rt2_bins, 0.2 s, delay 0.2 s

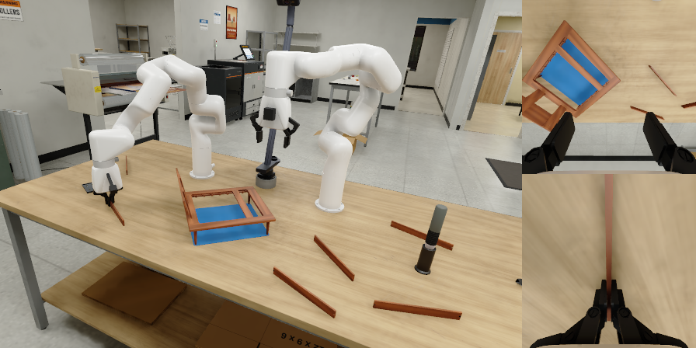R 519 -459 28, 0 0 -100, 89 -46 0, 4. L 357 162 340, 0 0 -100, 0 100 0, 89. Camera 1315 540 646, -85 -37 -38, -42 91 5

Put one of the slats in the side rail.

0 128 129 137 128 128 128 255 132 125 128 135 128 156 138
